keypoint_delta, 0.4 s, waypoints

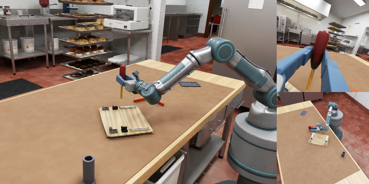R -47 416 1288, -54 -4 84, 84 3 55, 30. Base. Camera 609, 2 36 93, 100 -7 0

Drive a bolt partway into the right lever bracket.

R488519482506492500453489471 B500499500
